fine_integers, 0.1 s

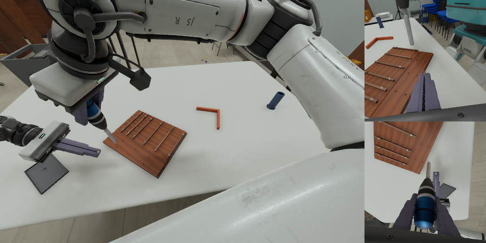R 429 127 279, 32 45 -83, -82 57 0, 37. L 434 203 94, -37 -80 -47, -91 41 3, 2. Base. Head -20 50. Camera 143 -26 506, 60 -22 -77, -34 -94 0
42895,12666,27891,-12017,23027,3583,3724,43415,20263,9376,11756,-17837,6678,169,0,0,0,-3480,8743

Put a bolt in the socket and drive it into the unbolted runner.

42758,12760,27627,-12021,23021,3602,2744,43059,17189,9857,10891,-16670,7431,11,2,7,0,-3478,8744
